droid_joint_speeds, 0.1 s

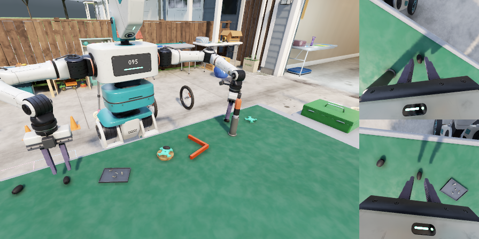R joints 81 87 -88 118 -94 83 -141, 357 -413 73, 2 0 -100, 14 99 0, 36. L joints 84 82 -95 93 -88 82 -135, 389 492 45, -7 -4 -100, -56 83 0, 36. Torso joints 305. Base. Camera 1038 -371 583, -70 53 -48, 59 81 2

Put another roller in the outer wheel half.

[0.00, 0.00, 0.00, 0.00, 0.00, 0.00, 0.00, 0.72, 0.00, -0.01, 0.01, -0.01, 0.01, 0.01, -0.09, 0.72, 0.000, 0.000, 0.000, 0.00]
